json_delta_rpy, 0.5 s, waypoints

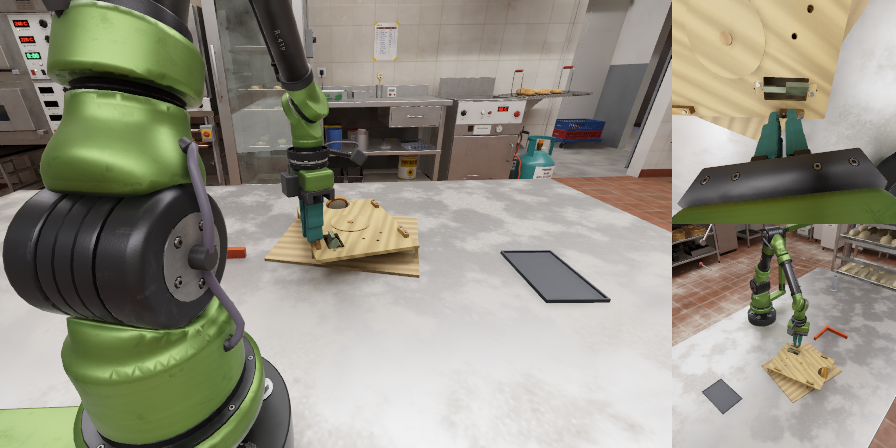R 337 -92 59, 0 0 -100, -91 -42 1, 11. Camera -174 -122 314, 90 -2 -43, -3 -100 -1

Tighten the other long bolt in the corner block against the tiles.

{"arm": {"rotation": {"roll": 0.0, "pitch": 0.0, "yaw": -0.1}, "grip": 0.18}}
